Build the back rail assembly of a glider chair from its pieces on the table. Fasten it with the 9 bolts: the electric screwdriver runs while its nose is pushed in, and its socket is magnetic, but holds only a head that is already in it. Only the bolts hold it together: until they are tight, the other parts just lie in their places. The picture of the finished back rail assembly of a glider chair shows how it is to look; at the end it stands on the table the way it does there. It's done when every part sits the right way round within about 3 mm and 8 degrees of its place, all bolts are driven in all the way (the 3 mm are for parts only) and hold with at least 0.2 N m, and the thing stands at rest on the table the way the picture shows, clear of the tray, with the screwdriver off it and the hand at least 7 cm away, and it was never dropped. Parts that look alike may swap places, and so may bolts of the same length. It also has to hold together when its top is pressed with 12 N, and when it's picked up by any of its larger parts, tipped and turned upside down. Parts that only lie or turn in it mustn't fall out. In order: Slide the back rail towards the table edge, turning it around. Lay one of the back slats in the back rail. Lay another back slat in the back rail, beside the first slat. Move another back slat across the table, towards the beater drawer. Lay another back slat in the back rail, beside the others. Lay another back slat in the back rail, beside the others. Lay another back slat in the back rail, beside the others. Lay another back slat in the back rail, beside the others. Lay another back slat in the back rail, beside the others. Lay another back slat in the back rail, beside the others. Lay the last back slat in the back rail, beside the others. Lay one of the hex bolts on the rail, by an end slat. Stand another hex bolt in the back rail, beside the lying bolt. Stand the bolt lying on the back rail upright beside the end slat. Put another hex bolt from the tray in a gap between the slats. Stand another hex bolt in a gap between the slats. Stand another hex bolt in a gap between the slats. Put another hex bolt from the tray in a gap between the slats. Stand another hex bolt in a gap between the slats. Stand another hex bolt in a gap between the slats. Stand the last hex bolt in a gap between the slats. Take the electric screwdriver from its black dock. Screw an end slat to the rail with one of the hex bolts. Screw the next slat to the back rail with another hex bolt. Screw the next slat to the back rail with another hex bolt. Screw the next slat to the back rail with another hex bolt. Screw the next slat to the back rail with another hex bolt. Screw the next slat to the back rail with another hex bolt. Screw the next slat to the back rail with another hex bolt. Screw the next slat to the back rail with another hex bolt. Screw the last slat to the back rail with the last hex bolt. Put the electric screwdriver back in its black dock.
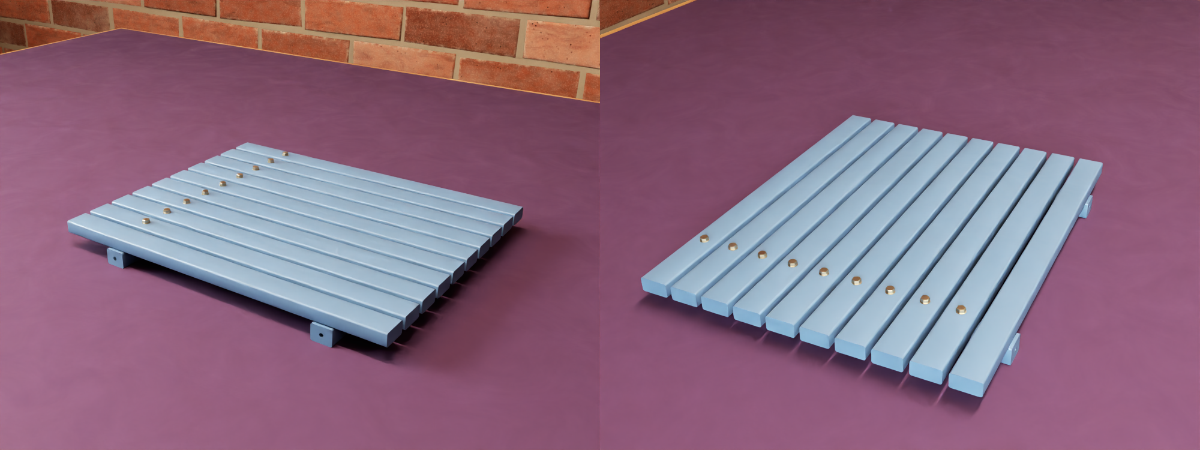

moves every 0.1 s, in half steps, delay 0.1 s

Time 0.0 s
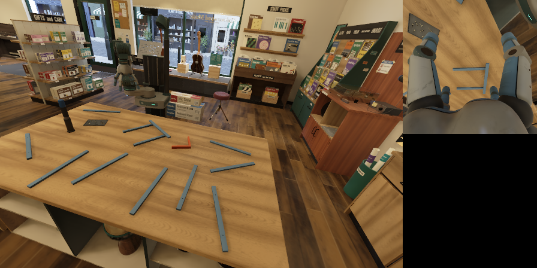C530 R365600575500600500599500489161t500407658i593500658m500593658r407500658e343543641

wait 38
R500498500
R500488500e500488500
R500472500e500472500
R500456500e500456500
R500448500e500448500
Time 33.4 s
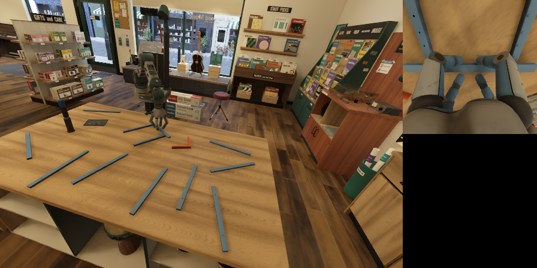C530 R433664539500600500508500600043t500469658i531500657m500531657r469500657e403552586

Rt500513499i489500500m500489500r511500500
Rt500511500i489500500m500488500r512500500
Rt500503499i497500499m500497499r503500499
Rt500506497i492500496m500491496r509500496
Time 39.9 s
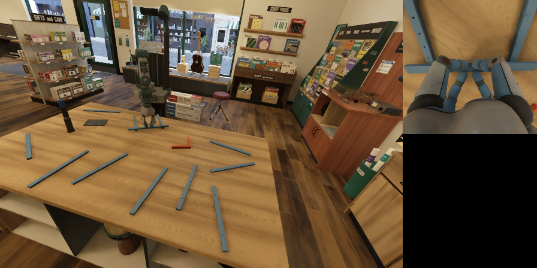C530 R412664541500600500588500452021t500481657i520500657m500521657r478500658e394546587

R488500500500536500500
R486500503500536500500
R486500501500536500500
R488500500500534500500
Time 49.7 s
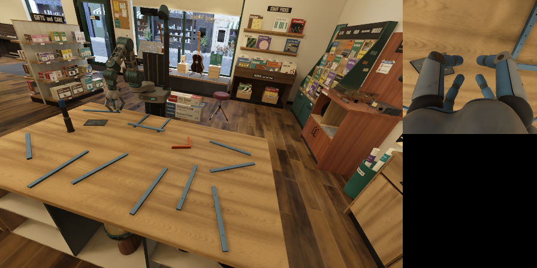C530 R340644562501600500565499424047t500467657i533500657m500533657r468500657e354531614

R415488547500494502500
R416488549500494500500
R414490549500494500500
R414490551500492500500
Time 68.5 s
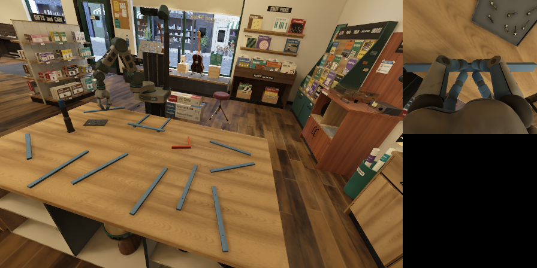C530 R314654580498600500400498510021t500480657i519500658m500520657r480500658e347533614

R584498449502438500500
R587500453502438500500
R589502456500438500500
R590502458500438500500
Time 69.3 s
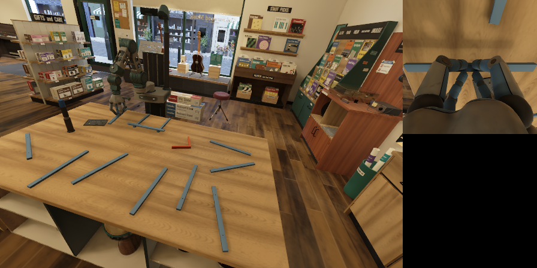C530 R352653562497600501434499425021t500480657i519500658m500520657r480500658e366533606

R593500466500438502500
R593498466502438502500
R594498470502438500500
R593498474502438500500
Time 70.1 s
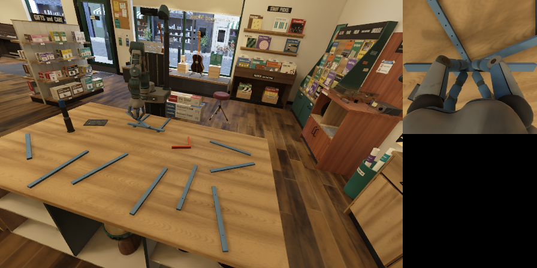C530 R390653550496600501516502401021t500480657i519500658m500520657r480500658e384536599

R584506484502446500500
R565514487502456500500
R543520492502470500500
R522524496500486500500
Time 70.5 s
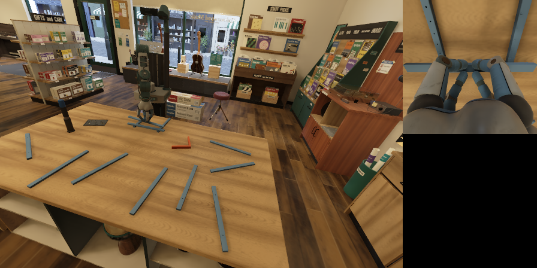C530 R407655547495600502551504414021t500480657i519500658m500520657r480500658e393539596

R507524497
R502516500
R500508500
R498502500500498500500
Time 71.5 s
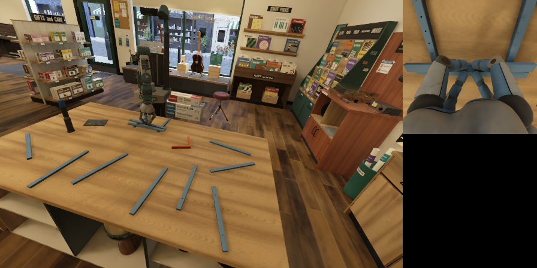C530 R408660547495600501554504416021t500480657i519500658m500520657r480500658e396542592

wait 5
R500504500
R498506502500502502500
R498506502
R500506502500500500500
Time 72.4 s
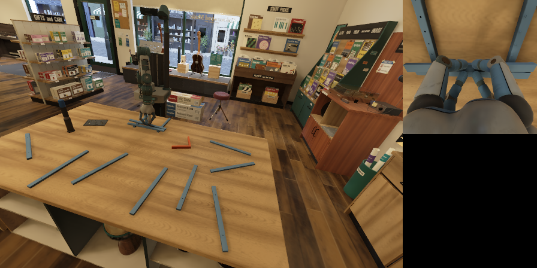C530 R408661547494600502553505415021t500480657i519500658m500520657r480500658e397542591

R500504500
R500504498
hold
hold
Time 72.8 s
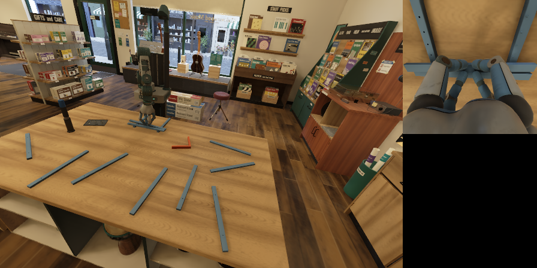C530 R408662547495600501554504416021t500480657i519500658m500520657r480500658e396542591

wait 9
Rt500519490i471500482m500471483r530500482
Rt500517491i474500484m500474485r527500484
Rt500514493i477500487m500478488r523500487
Rt500512494i481500490m500482490r519500490
Rt500510496i484500492m500485493r516500492
Rt500508497i487500494m500487494r514500494
Rt500507497i488500494m500489495r512500494
Rt500506497i490500495m500490495r511500495
Rt500505498i491500496m500491497r510500496
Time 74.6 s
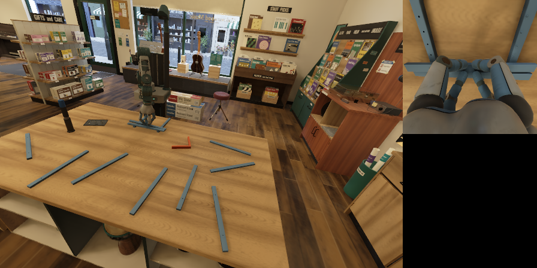C530 R408662547494600501554504416021t500480657i520500658m500520657r480500658e396543591

Rt500504498i493500497m500493497r507500497
Rt500500499i499500499m500498499r502500499
Rt500497500i503500500m500502500r498500499
hold
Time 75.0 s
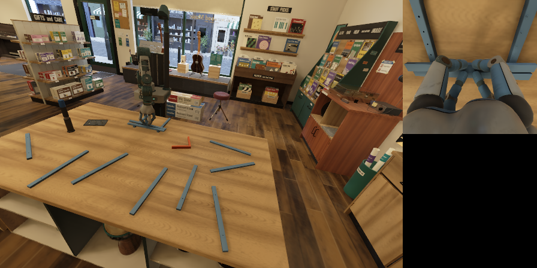C530 R409662547494600501554504416022t500479657i520500657m500521657r480500657e397543591

Ri503500500m500502500
Rt500496500i504500500m500504500r496500500
hold
hold
hold
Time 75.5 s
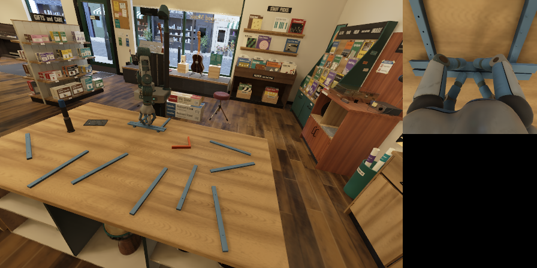C530 R408662547494600501554504416030t500475657i524500657m500524657r476500657e397543591

Rt500494500i507500500m500507500r493500500
Rt500493500i507500500m500507500r493500500
Ri506500500m500506500
hold
hold
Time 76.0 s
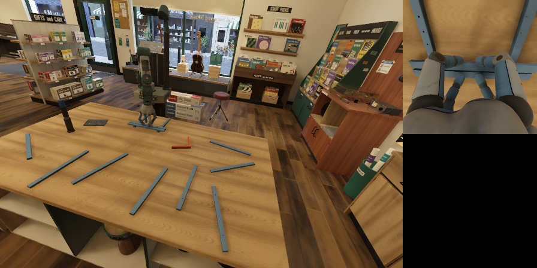C530 R408662547494600501553504416046t500467657i532500658m500532657r468500657e397543591

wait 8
R500494500
R498488500
R496476491500500498500
R494464479499500496500
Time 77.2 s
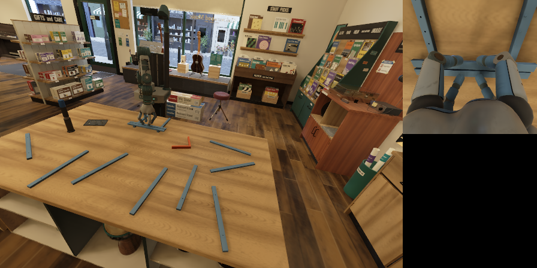C530 R408660547494600501554504416046t500467657i532500658m500532657r468500657e396542592

R489452465499500494500
R487448456499500494500
R488458461499500494500
R493472475
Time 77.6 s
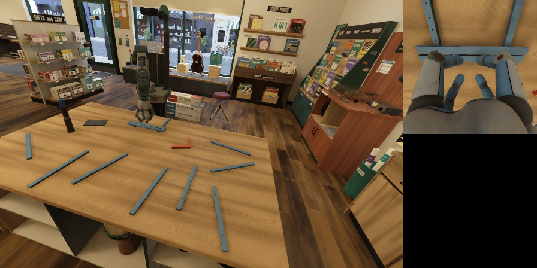C530 R406649538499600500554501416046t500467657i532500658m500532657r468500657e391540593

R496486489500500498500
hold
hold
hold
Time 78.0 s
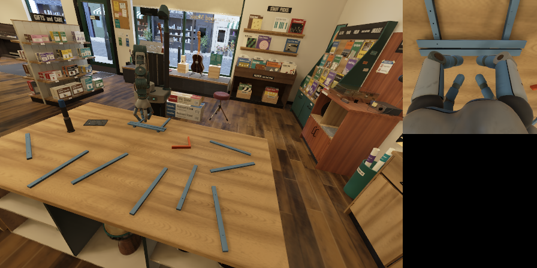C530 R406648537500600500554500416046t500467657i532500658m500532657r468500657e390540593

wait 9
Rt500495500i505500500m500505500r494500500
R503500506t500483500i517500500m500517500r482500500
R504502511t500472500i528500500m500528500r472500500
R508506523502500502500t500466500i535500500m500535500r465500500
R512508532504500501500t500464500i537500500m500537500r462500500
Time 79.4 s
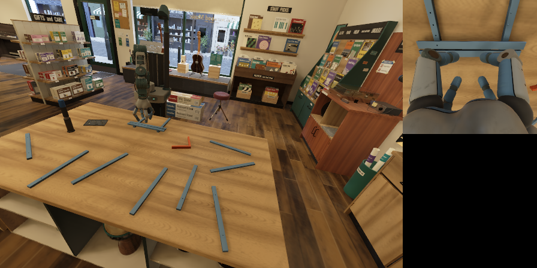C530 R406648538500600500554500416078t500451658i547500658m500547658r453500658e390540594

R517510537505500503500t500468500i532500500m500532500r468500500
R517510537505500503500m500520500r480500500
R520510539505500503500t500491499i513500499m500513499r488500499
R520510541507500503500r494500499
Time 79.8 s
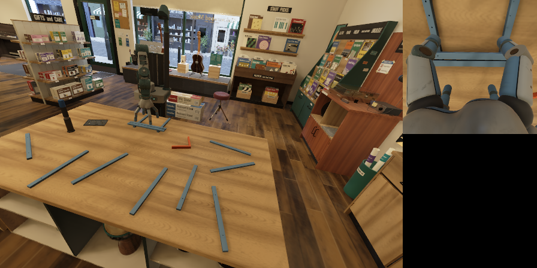C530 R409650545498600503554504416160t500409658i587500659m500587659r412500658e393538596

R518510541507500503500
R518510539505500503500
R518510539505500503500
R517512537505500503500
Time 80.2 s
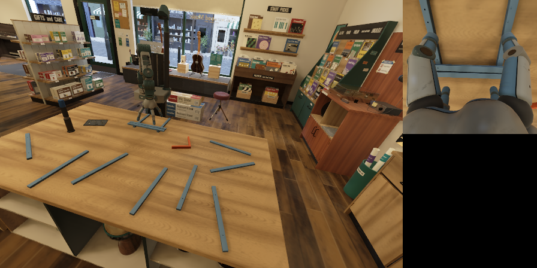C530 R413652554496600507553508416161t500407657i593500658m500594658r407500657e396538598

R514514530505500503500
R508516523
R505518515
R502520508502500500500
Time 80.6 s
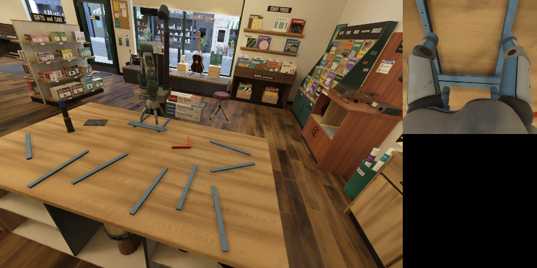C530 R416656561493599510553512416161t500407657i594500658m500594658r407500657e400538599

R502516502
R500510500
R500504500
hold
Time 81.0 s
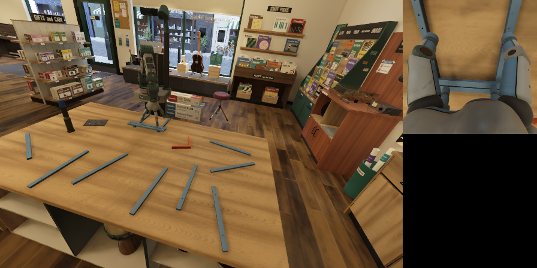C530 R416659562494599510553512416161t500407657i594500658m500594658r407500657e401539597

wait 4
R500502500
R500504500
R500506500
R500506500
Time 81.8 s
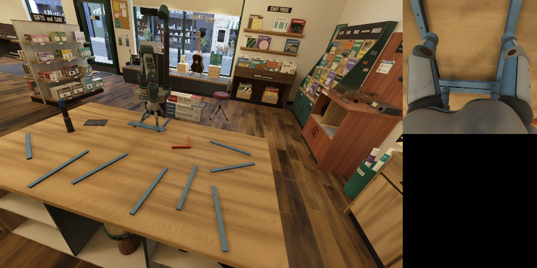C530 R416659562494599510553512416161t500407657i594500658m500594658r407500657e401539597

R500506500
hold
R498502502
hold
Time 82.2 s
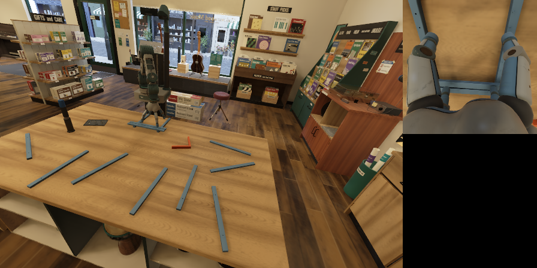C530 R417660562494599510553512416161t500407657i594500658m500594658r407500657e401539597

R498500500
Rm500499500
R496502501
hold
hold
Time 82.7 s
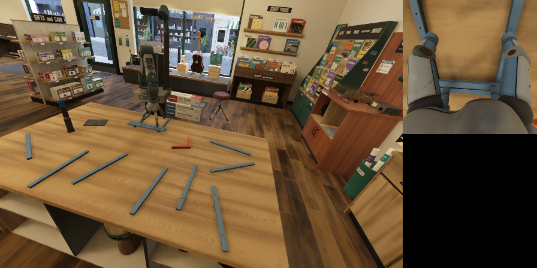C530 R416660562494599510553512416161t500407657i594500658m500594657r407500657e401539597

hold
Rm500498501
R498500500
R498498500
R500492500
R500486500
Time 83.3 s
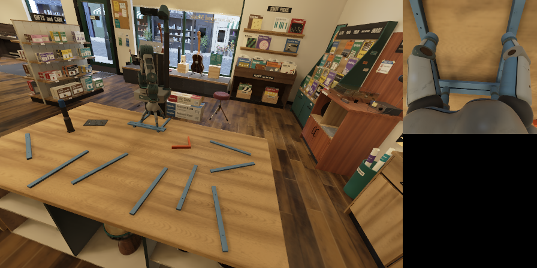C530 R416660562494599510553512416161t500407657i594500658m500594657r407500657e400539597

R500484500
R500486500m500501500
hold
hold
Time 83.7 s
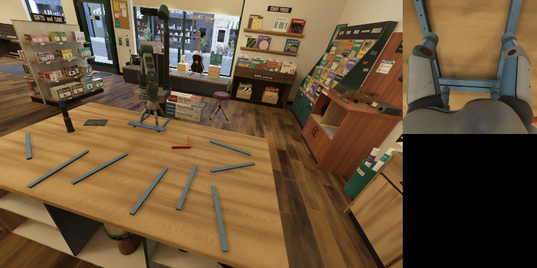C530 R416657562494599510553512416161t500407657i594500658m500594658r407500657e400538599

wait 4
Rm500499500
R500498500t500505500i495500500m500495500r505500500
R500494500t500513500i488500500m500488500r512500500
R498490498t500512500m500489500r512500500
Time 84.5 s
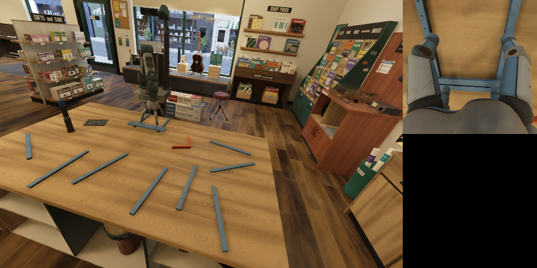C530 R416656562494599510553512416157t500413658i588500658m500588658r412500658e400538599

R494486491t500511500i490500500m500489500r511500500
R492482481498500498500t500512500i490500499m500490499r511500500
R485482464495500497500t500512500i490500500m500490500r511500500
R478482451493500495500t500511500i490500500m500490500r511500500
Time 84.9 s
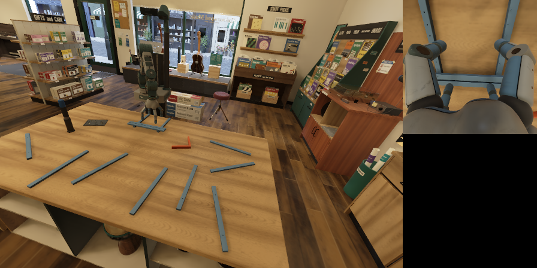C530 R414653558495599509553510416127t500429658i575500658m500575658r426500658e397537599

R476482439493500495500t500512500i489500500m500489500r511500500
R475482434493500495500t500512500i489500500m500489500r511500500
R475484436491500496500t500512500i489500500m500489500r511500500
R476486441491500496500t500512500i489500500m500489500r511500500
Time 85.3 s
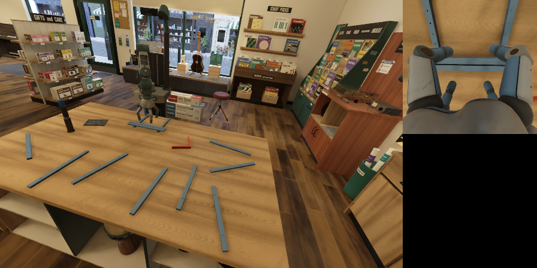C530 R409649544498600503553504416099t500444658i562500658m500562658r439500658e393539596

R481490457493500497500t500512500i489500500m500489500r512500500
R488494470t500512500i489500500m500488500r512500500
R493498485498500498500t500512500i488500500m500488500r512500500
Rt500512500i488500500m500488500r513500500
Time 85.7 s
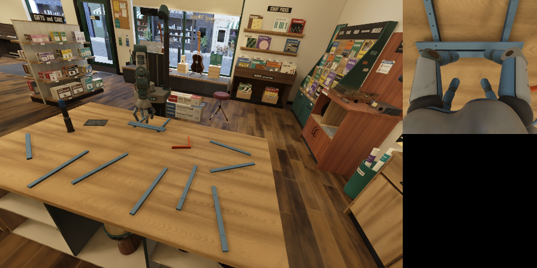C530 R406648537500600500554500416070t500459658i549500658m500548658r453500658e390540593

Rt500506500i487500500m500487500r513500500
Rt500504500i487500500m500488500r506500500
Ri494500500m500494500r506500500
Rt500502499i498500499m500498499r503500499
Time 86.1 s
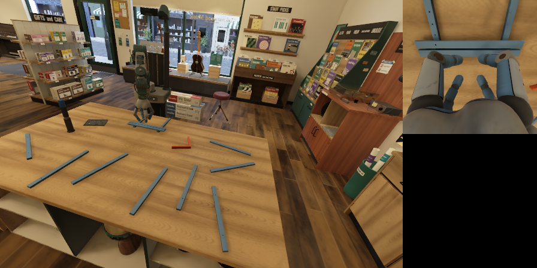C530 R406648537500600500554500416049t500467658i535500658m500535658r465500658e390540593

Rt500501500i497500500m500497500r503500500
Ri497500500r502500500
Ri498500500m500498500
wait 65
R497500496
R489500488496500501500
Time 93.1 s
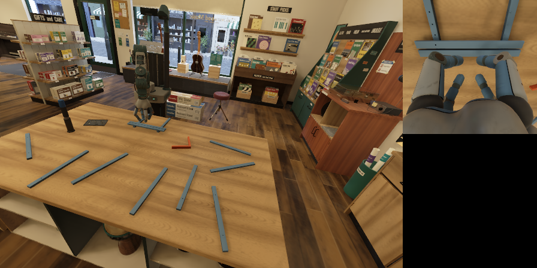C530 R406648537500600500554500416046t500468658i533500658m500532658r467500658e390540593

R479500478493502503500
R466500460487502505500
R454502442481502506500
R444502431477502507500
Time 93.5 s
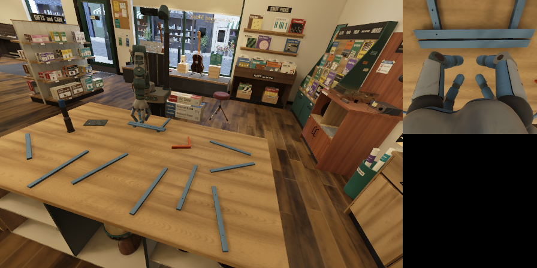C530 R399648528497600491553494415046t500468658i533500658m500532658r467500658e388541591

R441502428475502509500
R437502427473504509500
R433502425473504507500
R433502425473502507500
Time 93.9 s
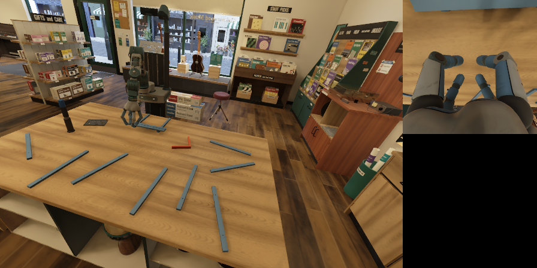C530 R386648512491596473552481416046t500468658i533500658m500532658r467500658e384543587

R433504427473502507500
R435504427473504507500
R437504427473504507500
R437506427473502507500
